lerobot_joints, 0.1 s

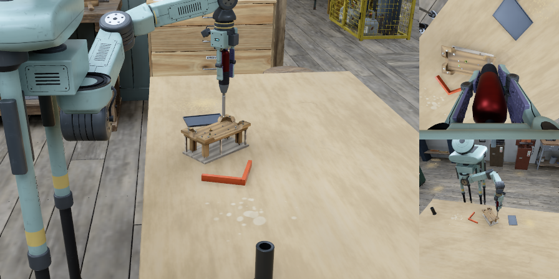R joints -88 113 89 67 69 99 -124, 595 476 242, 0 0 -100, 61 80 0, 35. Torso joints 617. Base. Camera 477 -1224 760, 4 91 -41, 100 -4 0
{"j1.pos": -88.1, "j2.pos": 112.9, "j3.pos": 89.3, "j4.pos": 67.2, "j5.pos": 68.8, "j6.pos": 99.2, "j7.pos": -123.6, "grip.pos": 30, "t1.pos": 617.3, "forward.pos": 0.0, "left.pos": 0.0, "turn_left.pos": 0.0}

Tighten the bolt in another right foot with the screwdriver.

{"j1.pos": -88.3, "j2.pos": 112.7, "j3.pos": 89.4, "j4.pos": 67.6, "j5.pos": 68.9, "j6.pos": 98.9, "j7.pos": -123.7, "grip.pos": 0, "t1.pos": 617.2, "forward.pos": 0.0, "left.pos": 0.1, "turn_left.pos": 0.0}
